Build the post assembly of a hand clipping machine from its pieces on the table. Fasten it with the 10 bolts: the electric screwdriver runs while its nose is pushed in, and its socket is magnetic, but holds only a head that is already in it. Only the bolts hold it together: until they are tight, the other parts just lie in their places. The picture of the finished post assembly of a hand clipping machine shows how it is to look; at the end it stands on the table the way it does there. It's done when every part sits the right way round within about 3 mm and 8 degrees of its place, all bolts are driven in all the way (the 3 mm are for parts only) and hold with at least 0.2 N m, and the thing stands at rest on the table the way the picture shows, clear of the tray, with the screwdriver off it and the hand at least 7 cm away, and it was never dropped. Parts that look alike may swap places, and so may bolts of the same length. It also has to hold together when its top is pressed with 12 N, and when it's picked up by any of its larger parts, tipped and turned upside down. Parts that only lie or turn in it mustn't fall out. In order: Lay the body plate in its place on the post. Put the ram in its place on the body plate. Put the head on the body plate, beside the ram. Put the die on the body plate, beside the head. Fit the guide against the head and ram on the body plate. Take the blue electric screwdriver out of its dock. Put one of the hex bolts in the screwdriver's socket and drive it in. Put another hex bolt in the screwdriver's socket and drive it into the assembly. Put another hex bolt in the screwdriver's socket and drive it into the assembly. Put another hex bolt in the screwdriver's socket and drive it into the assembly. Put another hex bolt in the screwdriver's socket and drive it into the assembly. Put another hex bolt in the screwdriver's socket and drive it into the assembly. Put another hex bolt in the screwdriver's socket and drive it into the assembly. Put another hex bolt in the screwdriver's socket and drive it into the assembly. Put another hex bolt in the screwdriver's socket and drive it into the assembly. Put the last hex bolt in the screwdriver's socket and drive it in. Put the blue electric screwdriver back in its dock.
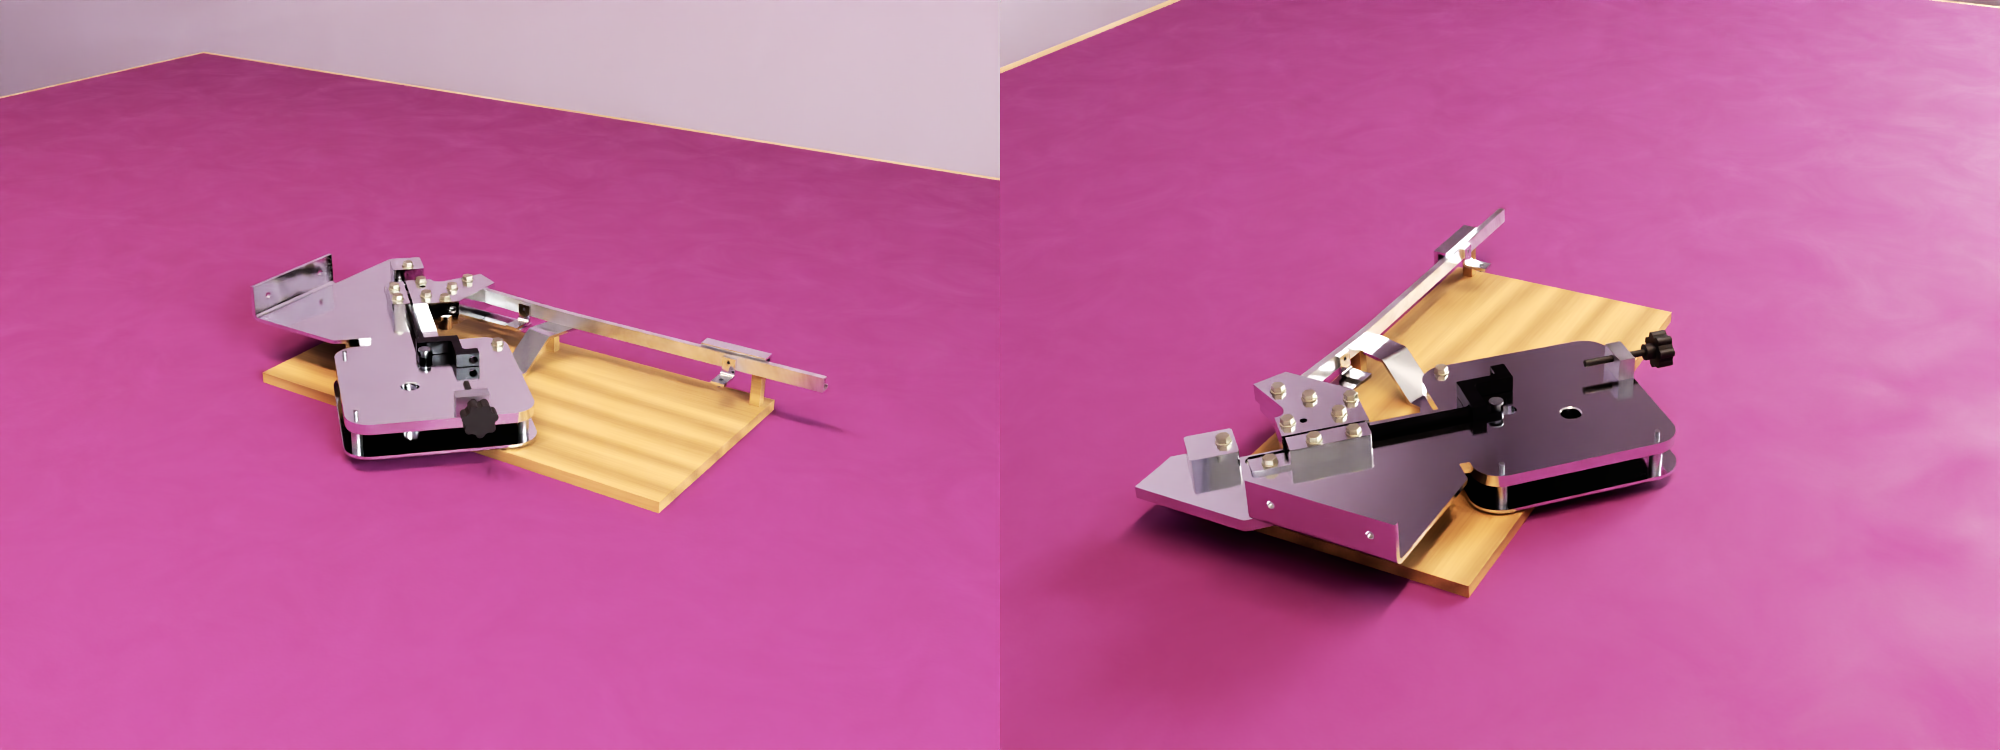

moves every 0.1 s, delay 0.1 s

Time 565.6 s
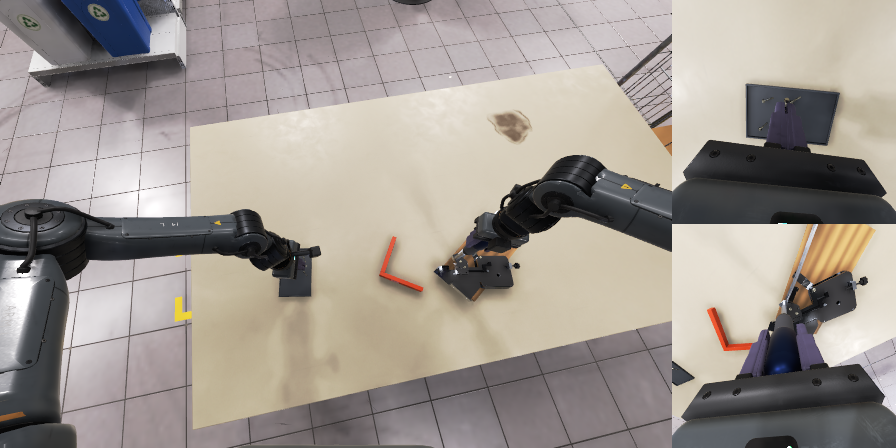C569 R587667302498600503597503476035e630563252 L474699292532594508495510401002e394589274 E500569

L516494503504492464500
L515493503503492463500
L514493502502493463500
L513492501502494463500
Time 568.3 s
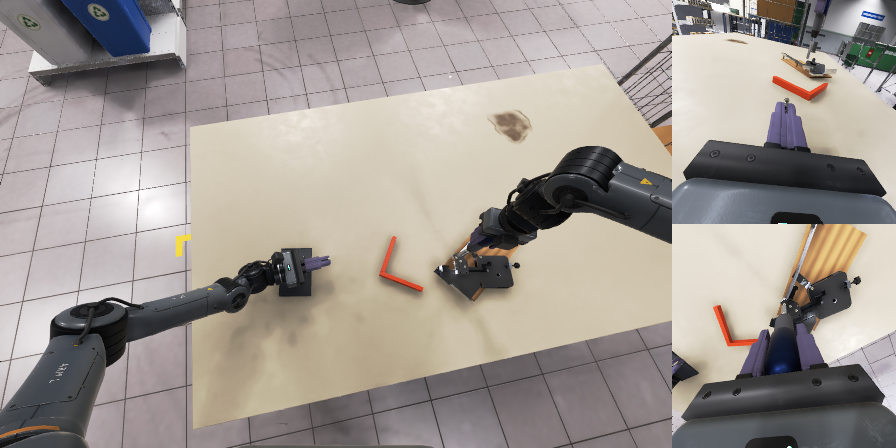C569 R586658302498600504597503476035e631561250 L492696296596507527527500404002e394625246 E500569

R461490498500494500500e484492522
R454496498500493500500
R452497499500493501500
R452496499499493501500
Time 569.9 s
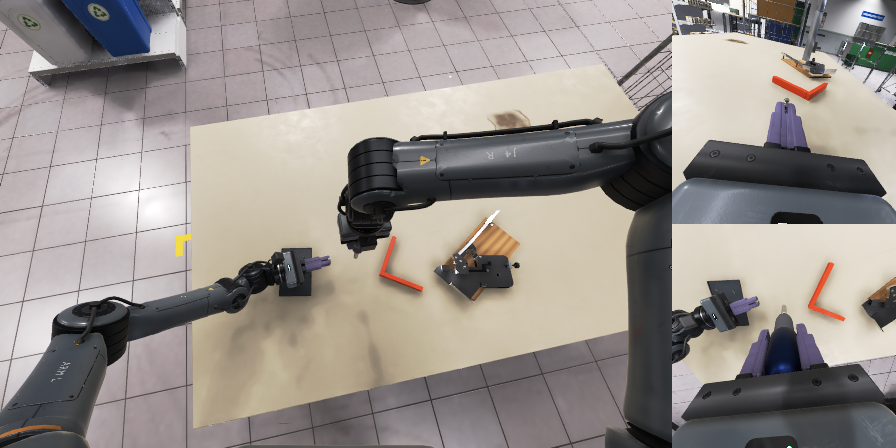C569 R507648297497600502598503519035e575552287 L492697296596507527527500404002e394625247 E500569

R463500497501494500500
R476504498500496500500
R491508500
R500507501
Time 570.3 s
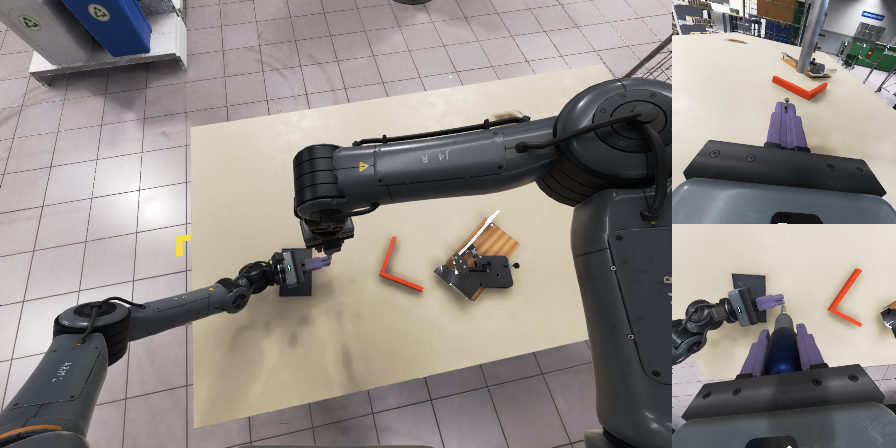C569 R491649296496600502596503527035e560554289 L492697296596507527527500404002e394625247 E500569

hold
hold
hold
hold
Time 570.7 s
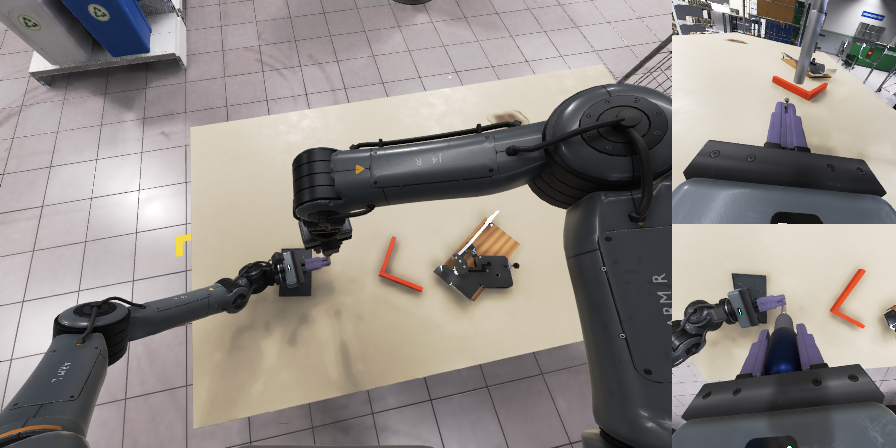C569 R491651296496600502596503527035e560555289 L492697296596507527527500404002e394625247 E500569

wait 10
R500500501
R500503503
R501507506
R501509506
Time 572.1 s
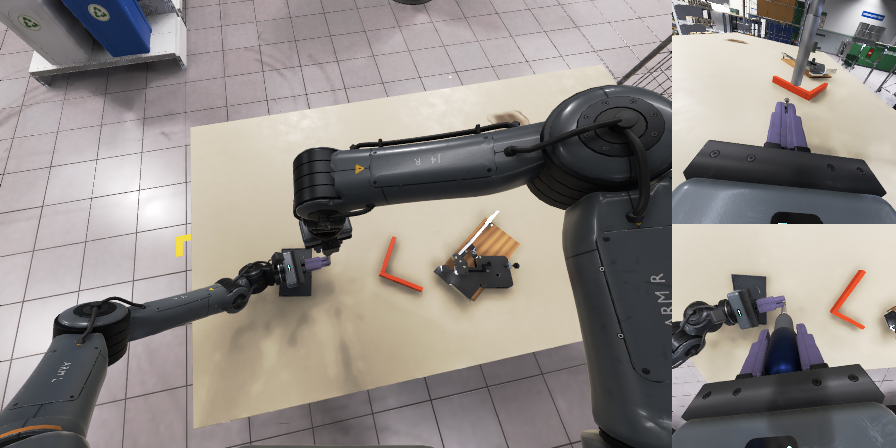C569 R491652297496600502596503527035e560555289 L492697296596507527527500404002e394625247 E500569

R501510503
R500508501
R500505500
R500503500
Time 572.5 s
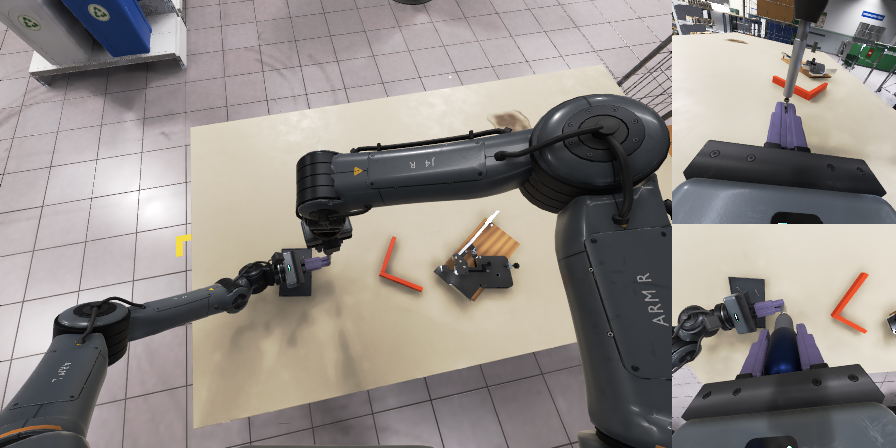C569 R491656298496600502596503527035e559558289 L492697296596507527527500404002e394625247 E500569

R500503500
R499502500
hold
R500501499
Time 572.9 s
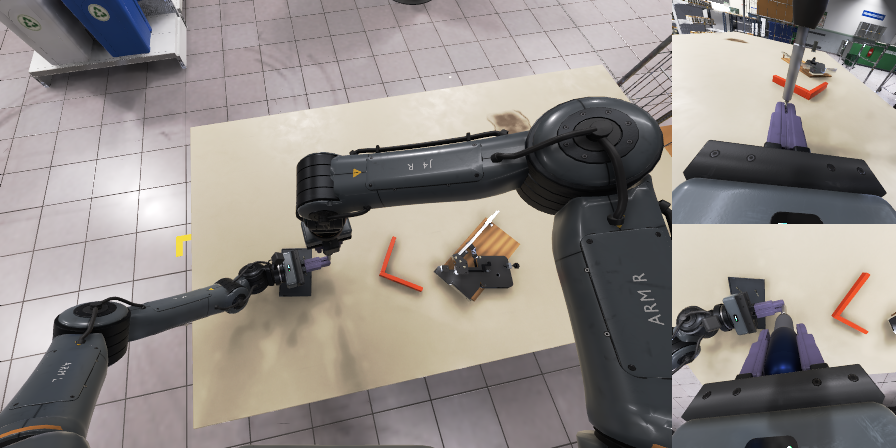C569 R491657298496600502596503527035e559559289 L492697296596507527527500404002e394625247 E500569

hold
R502500500
R502500501500502500500
R501501502500510500500
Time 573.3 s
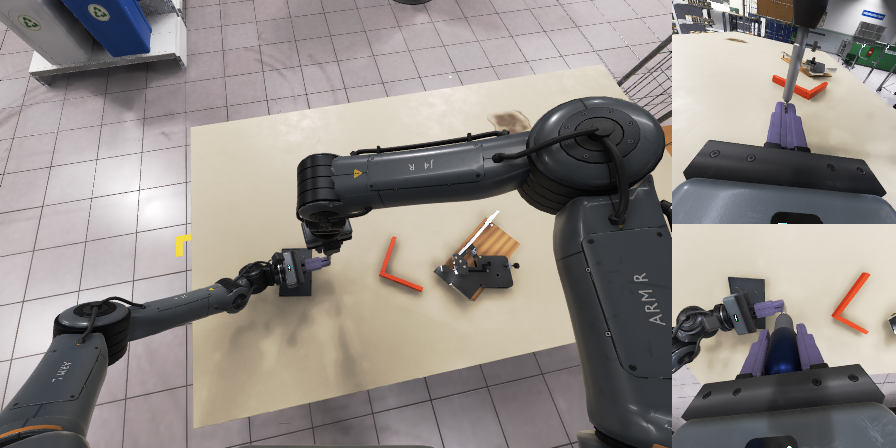C569 R491657298496600502596504527035e559559289 L492697296596507527527500404002e394625247 E500569

R500501502500519499500 L500498500500500499500
R498501501500527499500e498505500
R497501500500531500500 Le499501500
R497501499501532500500e496498500
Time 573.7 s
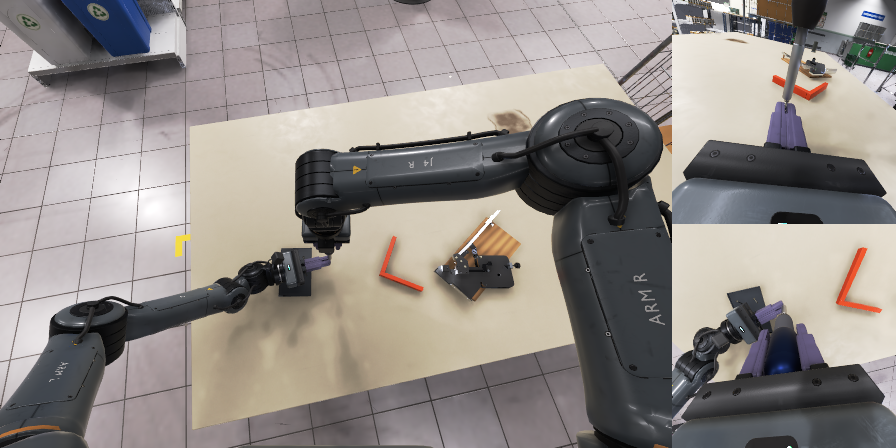C569 R492656299497600503600503496035e559558289 L492695296596507527527500404001e394624247 E500569

R498501499501532501500 L500498501
R500503498500532501500e502506500
R502502498500532500500e501500500
R502502500500529500500e499495500
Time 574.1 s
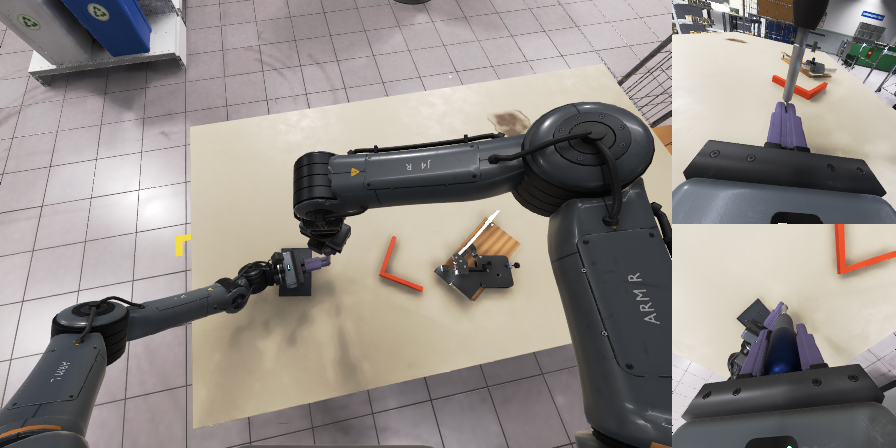C569 R492657299499600504586503449035e559561289 L492696296596507527527499404001e394625247 E500569

R502502501500525500500
R501502503500521500500
R500504503499517499500
R498503502500510499500
